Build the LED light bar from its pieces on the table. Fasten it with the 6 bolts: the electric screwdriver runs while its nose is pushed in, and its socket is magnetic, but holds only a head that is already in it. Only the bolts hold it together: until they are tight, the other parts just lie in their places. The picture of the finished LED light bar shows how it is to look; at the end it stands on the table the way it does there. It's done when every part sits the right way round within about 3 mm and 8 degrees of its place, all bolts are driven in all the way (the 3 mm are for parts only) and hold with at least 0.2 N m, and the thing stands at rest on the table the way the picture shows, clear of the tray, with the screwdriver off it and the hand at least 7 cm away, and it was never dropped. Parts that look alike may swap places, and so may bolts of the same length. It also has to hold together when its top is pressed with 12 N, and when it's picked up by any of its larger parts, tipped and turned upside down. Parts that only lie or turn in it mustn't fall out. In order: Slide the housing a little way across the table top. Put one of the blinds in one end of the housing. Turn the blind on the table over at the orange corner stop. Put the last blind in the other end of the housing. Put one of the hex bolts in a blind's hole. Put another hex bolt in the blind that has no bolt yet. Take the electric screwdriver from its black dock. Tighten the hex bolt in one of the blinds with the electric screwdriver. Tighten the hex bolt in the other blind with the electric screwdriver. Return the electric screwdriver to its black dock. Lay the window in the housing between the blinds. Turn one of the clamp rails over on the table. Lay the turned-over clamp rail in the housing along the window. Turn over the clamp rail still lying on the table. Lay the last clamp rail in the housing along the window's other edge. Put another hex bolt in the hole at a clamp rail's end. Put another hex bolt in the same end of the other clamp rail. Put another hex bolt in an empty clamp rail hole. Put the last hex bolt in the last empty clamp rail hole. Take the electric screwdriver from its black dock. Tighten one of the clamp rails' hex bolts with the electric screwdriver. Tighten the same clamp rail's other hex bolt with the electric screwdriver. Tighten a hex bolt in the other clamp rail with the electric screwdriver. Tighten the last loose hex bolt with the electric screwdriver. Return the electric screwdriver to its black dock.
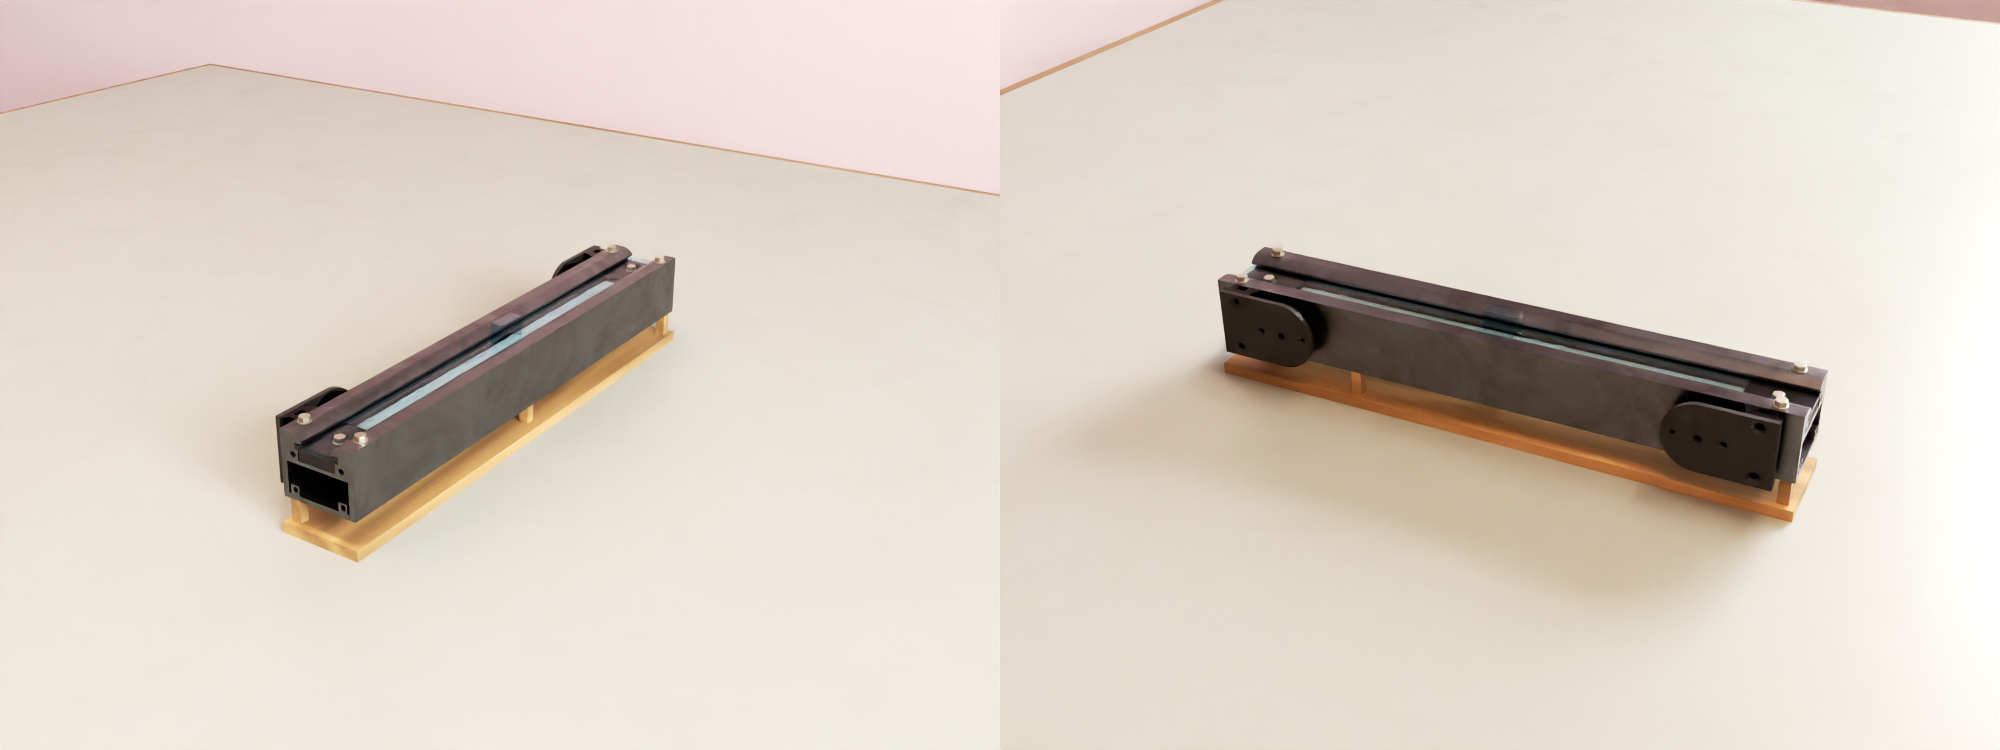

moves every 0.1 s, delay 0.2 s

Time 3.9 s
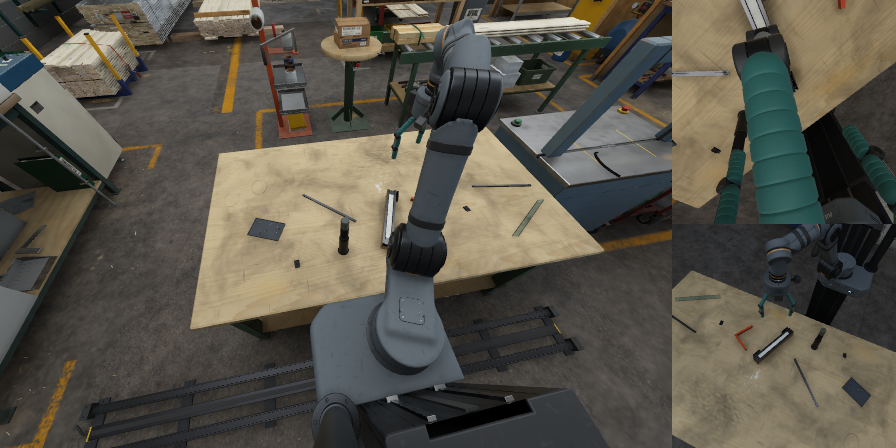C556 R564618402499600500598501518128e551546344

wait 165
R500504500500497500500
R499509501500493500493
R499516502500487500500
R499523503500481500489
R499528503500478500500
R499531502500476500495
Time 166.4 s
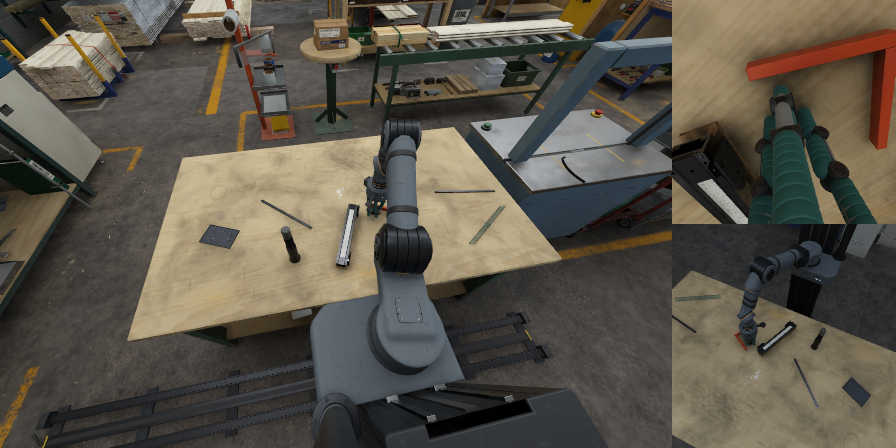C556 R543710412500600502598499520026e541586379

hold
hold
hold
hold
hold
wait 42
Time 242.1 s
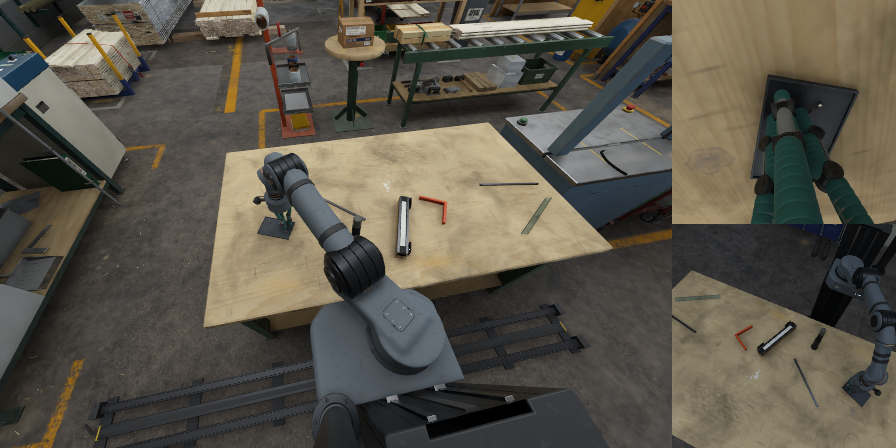C556 R442710396500600499567499426018e468599358

R500502500
R500502500
R500503500
R500500500
hold
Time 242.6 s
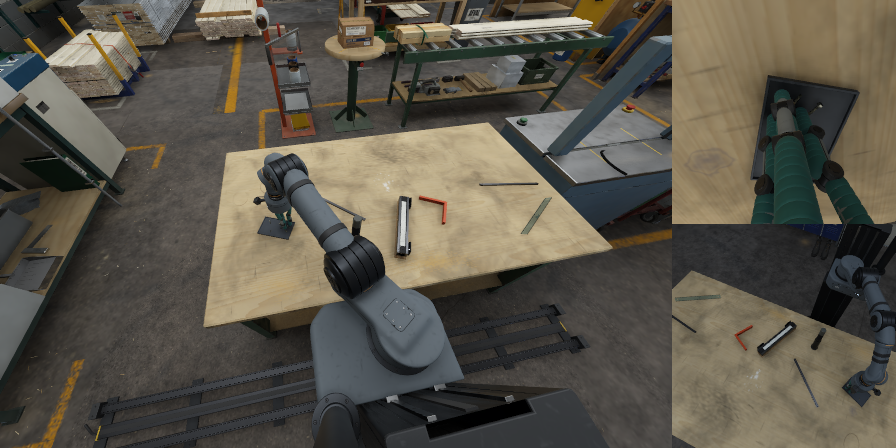C556 R442710396500600499567500425018e468600358

hold
hold
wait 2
R500500500500500500491
hold
hold
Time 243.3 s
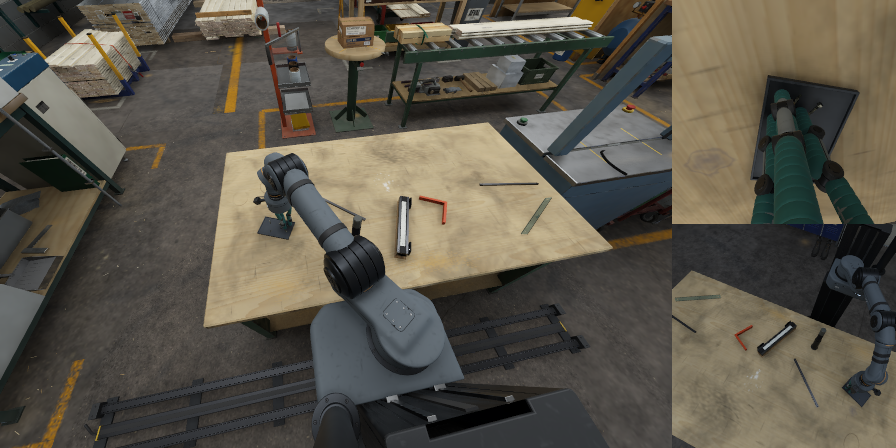C556 R442710396500600499567499426018e468599358

hold
hold
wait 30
R500496500
R500487500
R500474500500500501500
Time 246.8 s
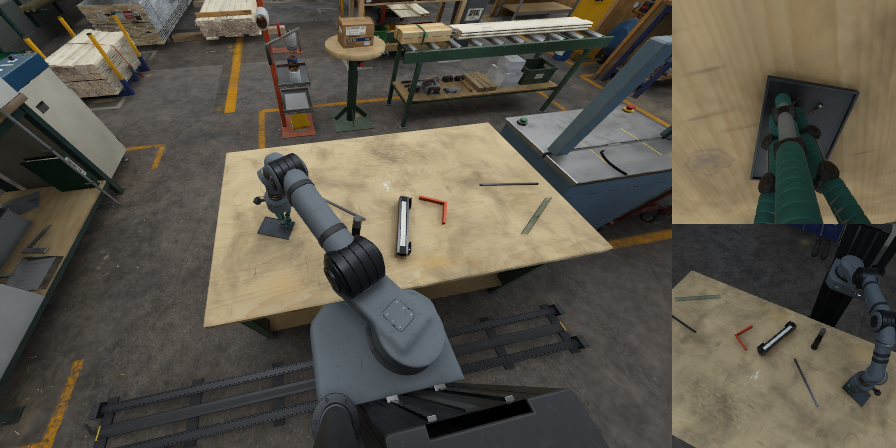C556 R442710396500600499567499425010e468599358

R501461501500498504500
R503460502500494509500
R508470503499489515500
R511481504499486520500
R511488505501485522500
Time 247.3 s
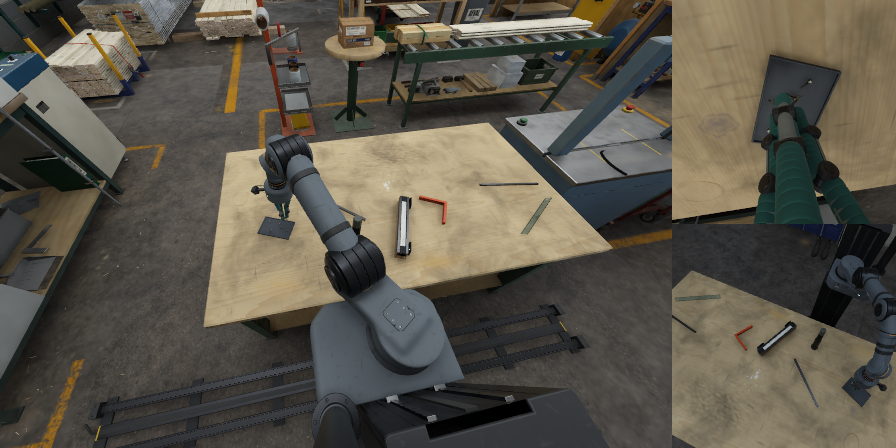C556 R442695396493600500570505428009e473585357

R510490504502486523500
R509491504503486523500
R510491505505486523500
R511491505506487523500
R511491506507488523500
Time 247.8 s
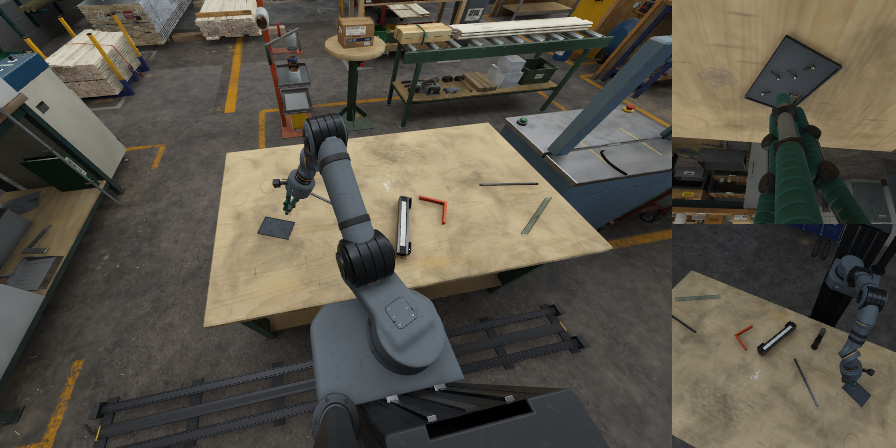C556 R448687398452588496578540452010e493576365

R511491506508489524500
R510490505509490524500
R510490505510491524500
R511490505511492524500
R511490505511493524500
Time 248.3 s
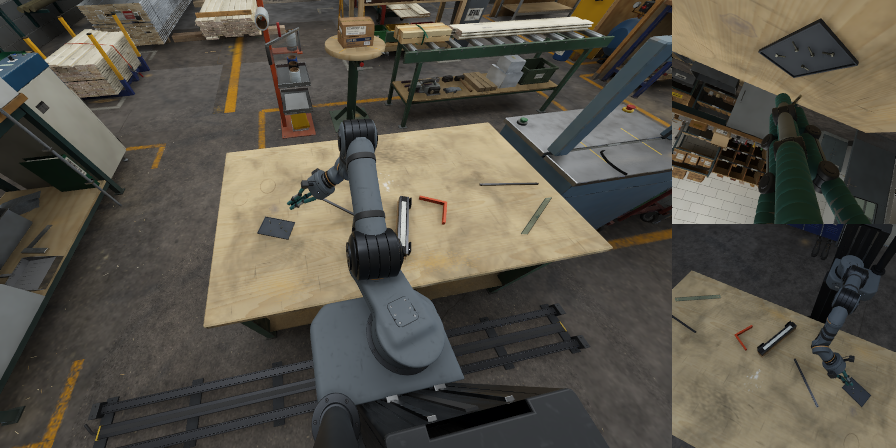C556 R453681401421561494560576476009e512584374

R509491504510494520500
R507494502508496515500
R504497501505498510500
hold
hold
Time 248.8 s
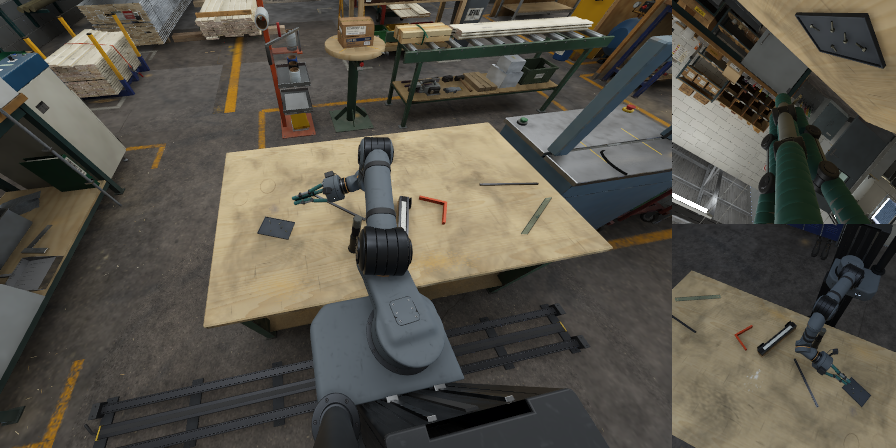C556 R458677403405531493531595497009e527601380

hold
hold
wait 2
B500495500
B500487500
B500478500
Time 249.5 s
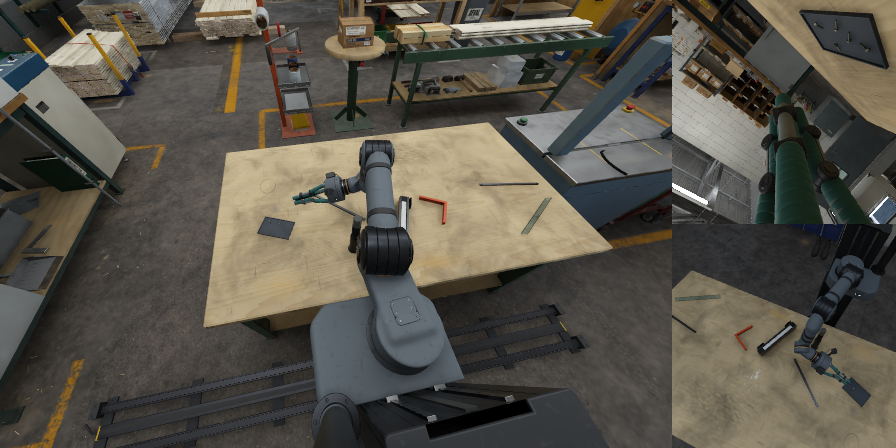C556 R458677403405529493530596497009e528603380

B500470500
B500462500
B500456500
B500450500
B500444500
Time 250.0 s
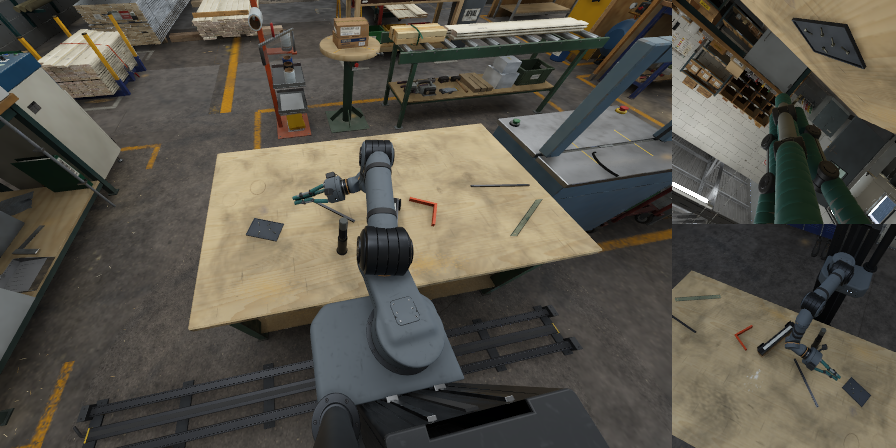C556 R458677403405529493530595497009e528603381

B501439500
B501435500
B500432500
B500431500
B500430500
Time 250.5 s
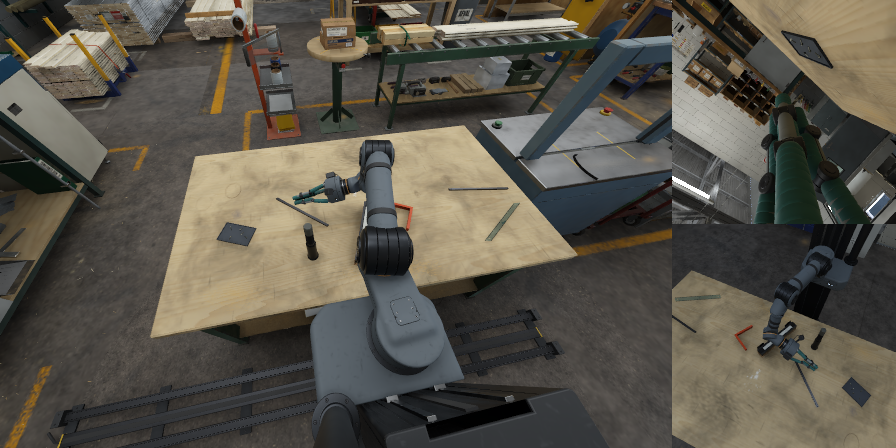C556 R458677403405529493530595497009e524603380

B500430500
B500431500
B501434501
B501438501
B500442500
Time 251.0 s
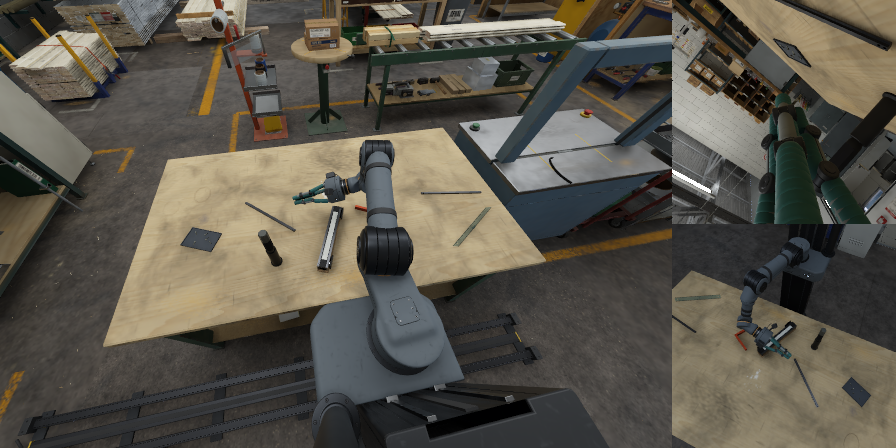C556 R458677403405529493529596497009e524603380

B500447500
B500454500
B500461500
B500468500
B500476500
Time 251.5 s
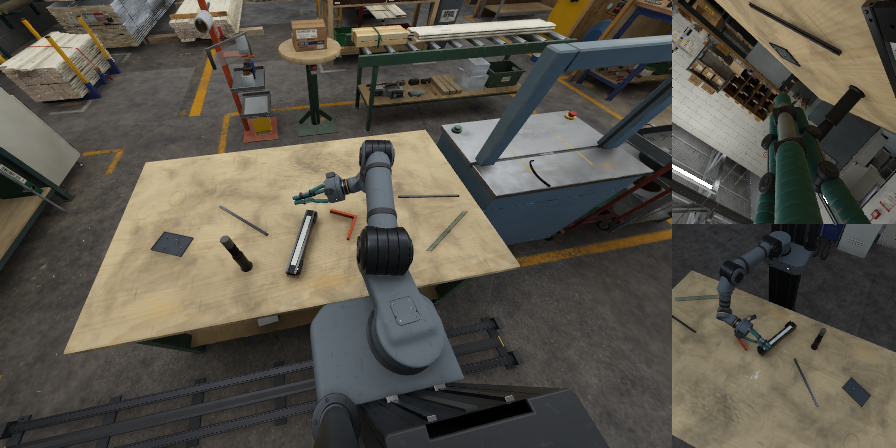C556 R458677403405529493529596497009e525603380

B500484500
B500492500
hold
hold
hold
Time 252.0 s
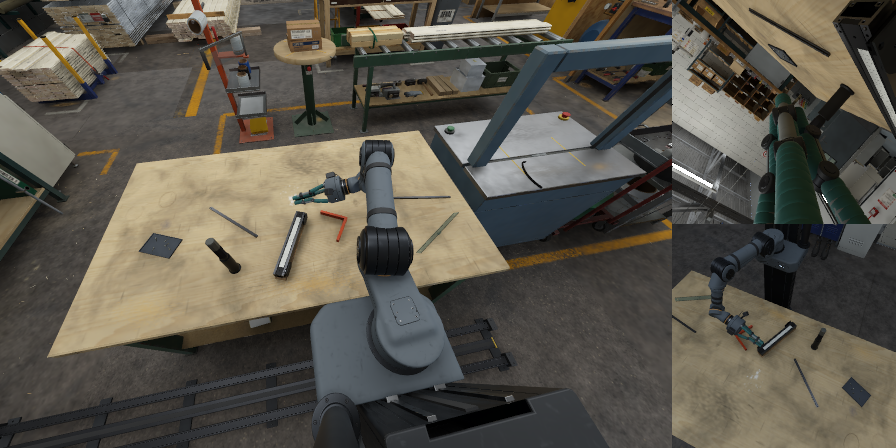C556 R458677403405529493529596497009e527603380

hold
hold
hold
hold
hold
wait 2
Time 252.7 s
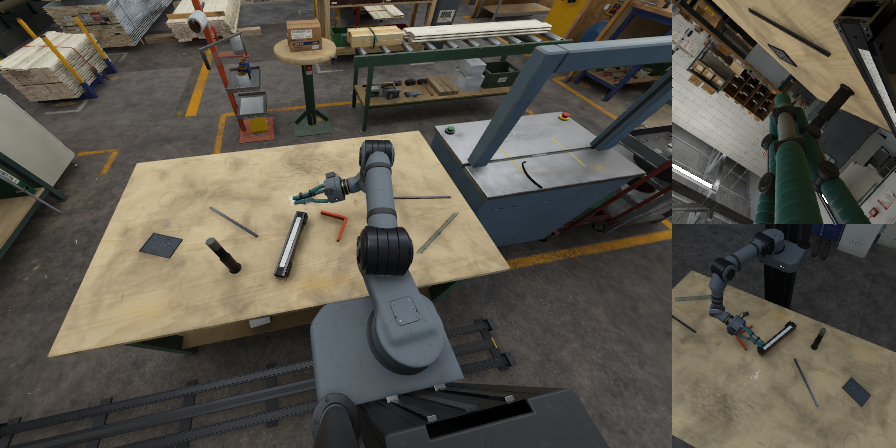C556 R458677403405529493530596497009e528603380

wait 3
R500507500
R501516500
R501524500
R501528501
R500526500
R500520500
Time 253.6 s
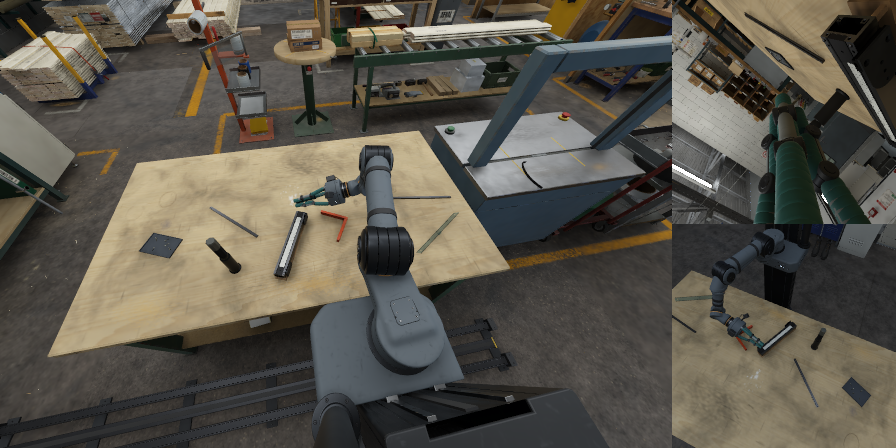C556 R458683403405529493529596497009e528609381

R499511500
hold
hold
hold
hold
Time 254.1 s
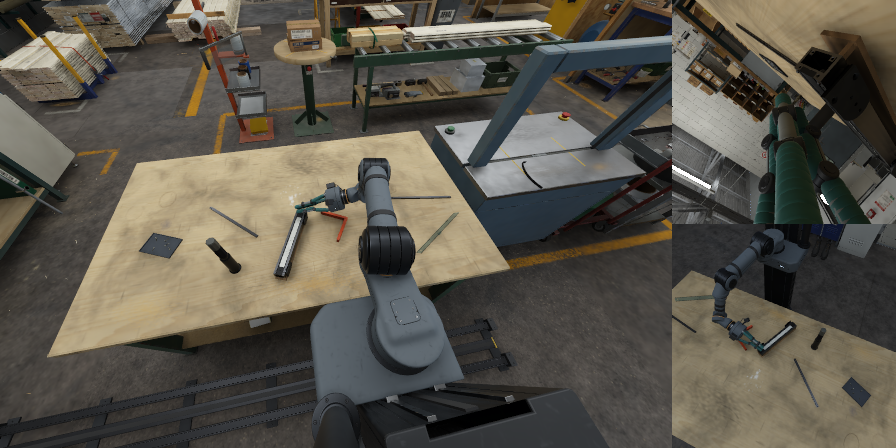C556 R458691403405529493529596497009e528618380

hold
hold
hold
hold
hold
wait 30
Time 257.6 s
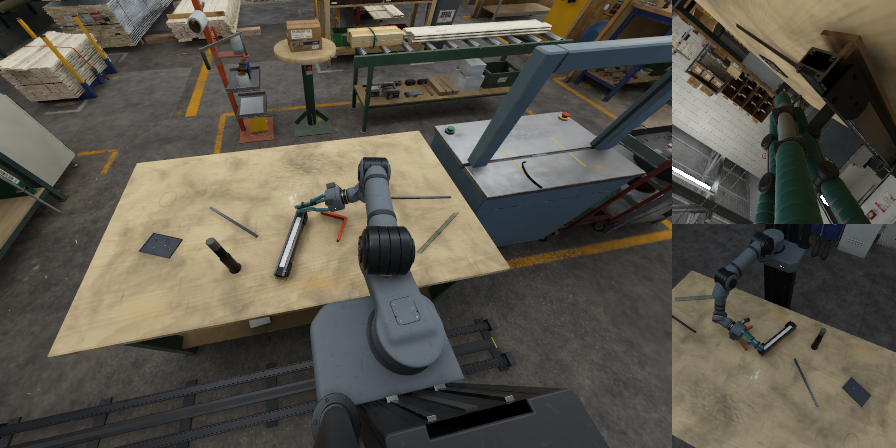C556 R458691403405529493530596497009e528618380

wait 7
R501501500
R501503500
R501505500
R501505500
R502505500
R502504500
R502504499
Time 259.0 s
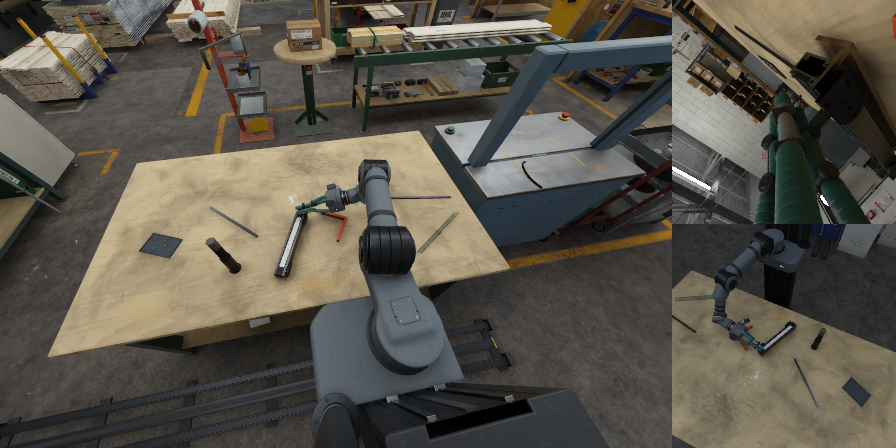C556 R459693403405529493529596497009e528620380

R501503499
R500503500
hold
R500502500
hold
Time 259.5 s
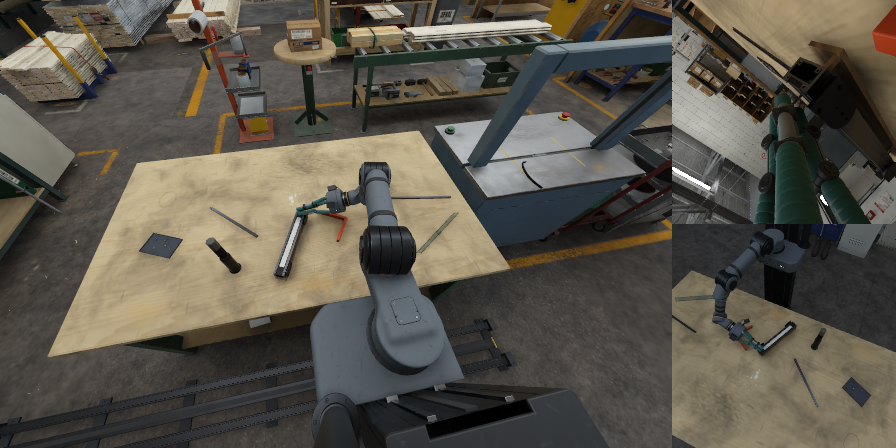C556 R459695403405529493529596497009e529622380

hold
hold
R500501500
hold
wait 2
R500501500
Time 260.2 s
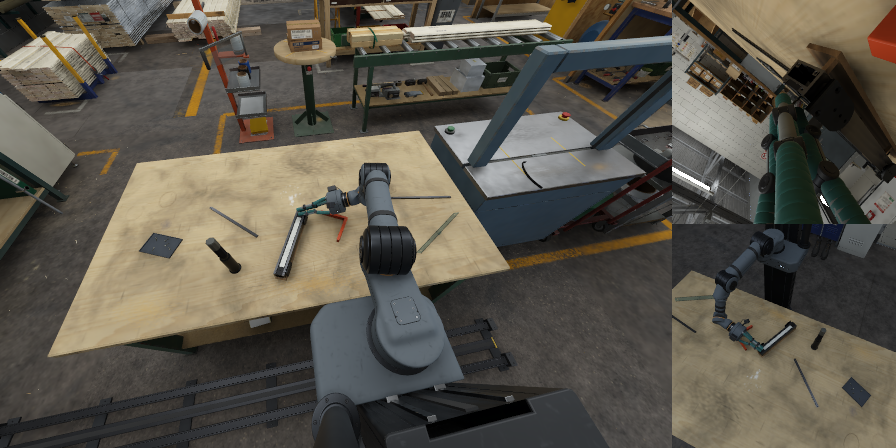C556 R459696403405529493529596497009e529623380

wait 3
R500501500
hold
hold
R500501500
hold
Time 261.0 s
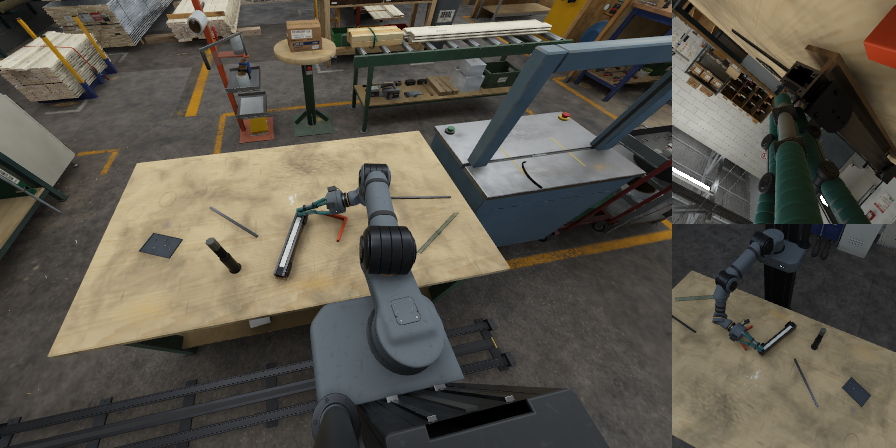C556 R459696403405529493529596497009e529623380

hold
R500501500
hold
hold
hold
